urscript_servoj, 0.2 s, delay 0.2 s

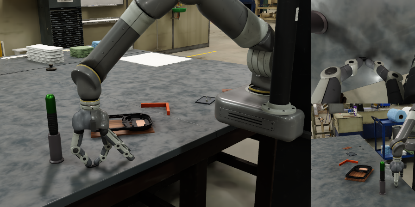R joints -78 48 -32 98 23 49 132, 396 469 26, 2 3 -100, -45 -89 -3, 5, tips 0 -13 176, 30 120 161, 0 15 178, -30 120 161. Torso joints 705. Base. Camera -512 1049 542, 69 -66 -30, -69 -72 -1
servoj([-1.3626, 0.8379, -0.5587, 1.7190, 0.4087, 0.8575, 2.2987])
rq_move(247)
set_thumb([0.000, -0.013, 0.176])
set_index([0.030, 0.120, 0.161])
set_middle([0.000, 0.015, 0.178])
set_ring([-0.030, 0.120, 0.161])
set_torso([0.705])
set_base([0.000, 0.000, 0.0000])

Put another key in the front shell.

servoj([-1.3519, 0.7945, -0.5674, 1.7360, 0.3715, 0.8815, 2.2556])
rq_move(252)
set_thumb([0.000, -0.011, 0.175])
set_index([0.030, 0.119, 0.161])
set_middle([0.000, 0.014, 0.177])
set_ring([-0.030, 0.119, 0.161])
set_base([0.000, 0.000, 0.0001])
